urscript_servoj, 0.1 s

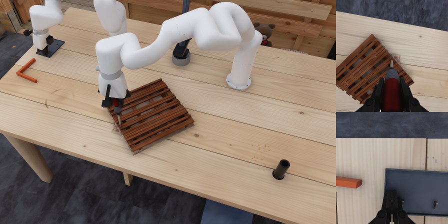R joints -75 11 1 147 -23 11 -141, 195 -736 31, 0 -22 -97, -100 0 0, 2. L joints 20 41 37 69 -25 76 64, 538 -111 210, 3 -1 -100, 16 -99 2, 31. Camera 1209 348 1122, -59 -21 -78, -32 95 -1
servoj([-1.3022, 0.1863, 0.0255, 2.5673, -0.4015, 0.1899, -2.4599]) # right
rq_move(249) # right
servoj([0.3493, 0.7181, 0.6405, 1.2024, -0.4293, 1.3185, 1.1196]) # left
rq_move(165) # left

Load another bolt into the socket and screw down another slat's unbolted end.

rq_move(255) # right
servoj([0.3482, 0.7214, 0.6384, 1.2068, -0.4304, 1.3112, 1.1199]) # left
rq_move(255) # left
